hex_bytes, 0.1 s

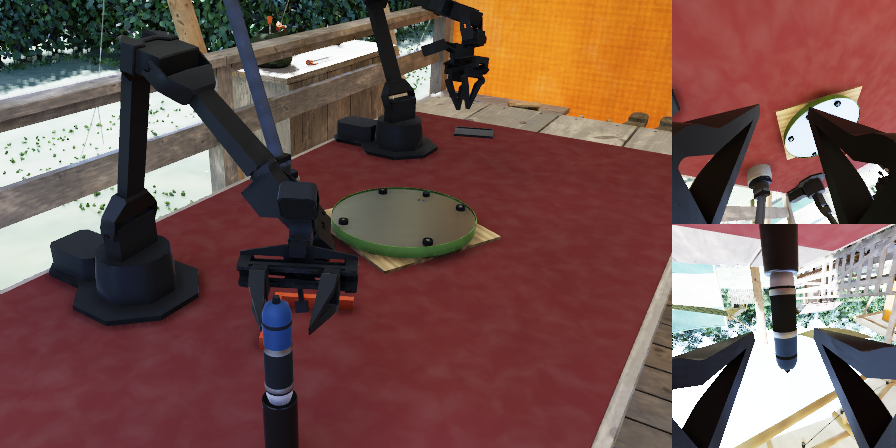R -55 415 617, -10 13 -99, 99 0 -10, 54. L 301 399 1506, -8 94 -34, 31 -30 -90, 44. Camera 589, 0 43 90, 100 0 0

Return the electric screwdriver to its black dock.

done
